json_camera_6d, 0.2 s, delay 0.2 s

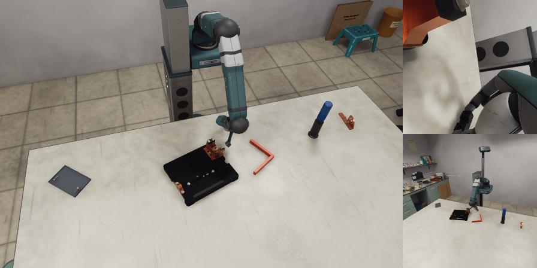R 126 -27 1373, 33 29 90, -71 -55 44, 19, tips 15 23 125, 15 69 125, 7 45 64. Base. Camera 1047, 0 -65 -76
{"arm": {"position": [0.126, -0.027, 1.373], "rotation": [-0.619, 0.785, -0.028, -0.713, -0.546, 0.439], "gripper": 0.019, "thumb": [0.015, 0.023, 0.125], "index": [0.015, 0.069, 0.125], "middle": [0.007, 0.045, 0.064]}, "base": [0.000, 0.000, 0.000]}

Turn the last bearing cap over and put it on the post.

{"arm": {"position": [0.126, -0.026, 1.374], "rotation": [-0.619, 0.785, -0.030, -0.713, -0.546, 0.441], "gripper": 0.004, "thumb": [0.016, 0.031, 0.123], "index": [0.016, 0.061, 0.124], "middle": [0.007, 0.045, 0.064]}, "base": [0.000, 0.000, 0.000]}
